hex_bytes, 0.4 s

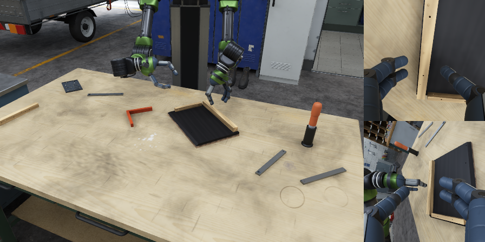R -50 538 1208, 85 43 -30, -52 75 -40, 47, tips 0 -32 146, 12 31 146, -12 31 147. L 169 662 1244, 3 100 -2, -90 2 -43, 50, tips 0 34 145, 12 -33 146, -12 -33 147. Base. Camera 764, 0 53 85, 100 0 0

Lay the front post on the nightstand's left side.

8067F78217F47FD801A0E8008008008008008008008008008147EC80C7FA7FA80098A8008008008008008008008008007C376D82D
